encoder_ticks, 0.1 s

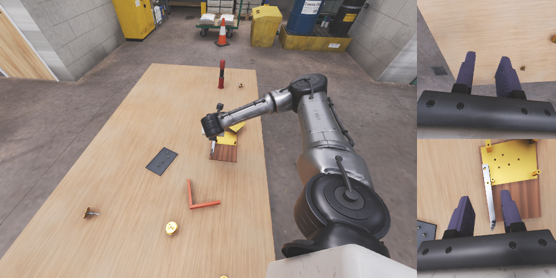R joints 81 85 -106 117 43 -82 -65, 395 -559 152, 18 -56 -81, -95 -31 0, 40. L joints 118 53 -103 115 109 -92 -118, 449 249 396, 0 0 -100, 3 -100 0, 32. Torso joints 338. Base. Head -65 50. Camera 193 -70 723, 28 -58 -76, -90 -43 0
2968,3018,844,3379,2533,1119,1314,40,3391,2654,878,3357,3289,999,705,32,338,0,0,2048,1314,2616

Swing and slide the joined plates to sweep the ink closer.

2980,2968,760,3438,2375,992,1441,40,3392,2654,879,3356,3290,998,705,32,339,0,0,2048,1314,2616
